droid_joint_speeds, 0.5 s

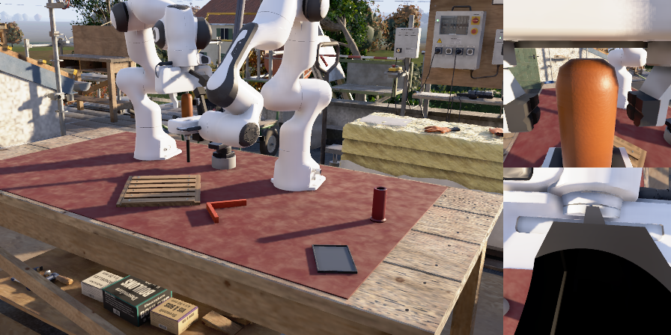R joints 29 22 30 92 -10 64 -20, 450 191 1100, 1 8 -100, 98 -17 0, 60. L joints -49 8 44 141 71 96 -147, 448 190 1046, -23 -97 0, -97 23 0, 35. Camera 1625 1195 1341, -80 -52 -28, -55 84 1

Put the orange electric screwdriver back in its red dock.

[0.00, -0.03, 0.01, -0.09, 0.02, 0.11, -0.01, 0.25, 0.00, 0.00, 0.00, 0.00, 0.00, 0.00, 0.00, 1.00]
